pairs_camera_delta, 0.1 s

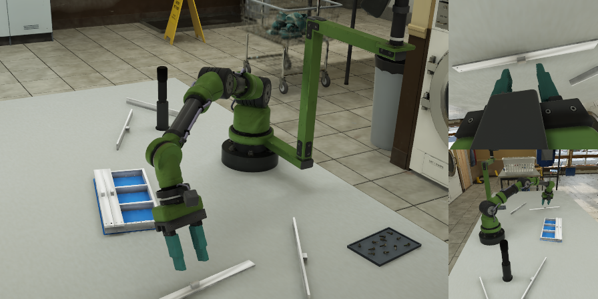R -67 223 1288, 25 97 6, 78 -24 59, 46. Camera 1538, 3 -92 -40

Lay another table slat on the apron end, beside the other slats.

position x=+3 y=+17 z=+0 rotation rx=-0.1 ry=+0.0 rz=+0.0 grip=-10
